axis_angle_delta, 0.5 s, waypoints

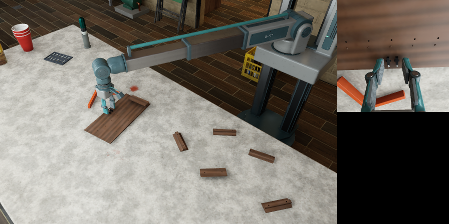R 948 -425 33, 0 0 -100, 98 21 0, 36. Base. Camera 1471 478 936, -53 -51 -68, -69 72 0

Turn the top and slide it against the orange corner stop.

position: 0.0 0.0 -1.0
